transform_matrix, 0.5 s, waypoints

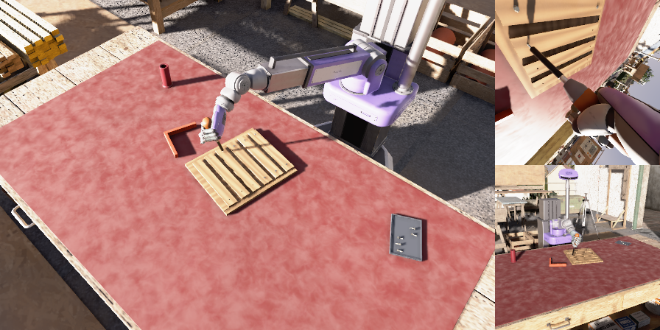R 825 -208 153, 74 -58 -34, 43 80 -42, 0, tips 36 65 102, 19 31 73, 5 29 74, -8 26 69, -20 27 69. Base. Camera 1391 502 1092, -48 -41 -77, -64 77 0
matrix: -0.515 0.432 0.740 0.825 -0.164 0.798 -0.580 -0.208 -0.841 -0.420 -0.340 0.153; gripper: 0.000; thumb: 0.036 0.065 0.102; index: 0.019 0.031 0.073; middle: 0.005 0.029 0.074; ring: -0.008 0.026 0.069; little: -0.020 0.027 0.069
base: 0.000 0.000 0.000

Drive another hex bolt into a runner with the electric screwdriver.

matrix: -0.523 0.430 0.736 0.827 -0.158 0.799 -0.580 -0.207 -0.838 -0.419 -0.350 0.151; thumb: 0.034 0.069 0.100; index: 0.020 0.031 0.062; middle: 0.006 0.029 0.073; ring: -0.008 0.029 0.053; little: -0.017 0.027 0.052
base: 0.000 0.001 0.000
